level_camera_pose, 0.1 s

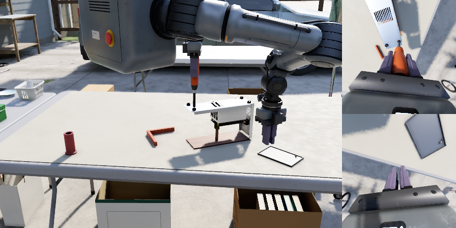R 337 521 1090, 0 100 0, 94 0 35, 12. L 86 319 1284, -1 100 0, -14 0 -99, 35. Base. Camera 642, -1 36 93, 100 2 0
R584630523500600500594500535012 L521580571499600500486500401035 B500500500

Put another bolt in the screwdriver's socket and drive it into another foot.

R584630522500600500594500535012 L521580571499600500486500401025
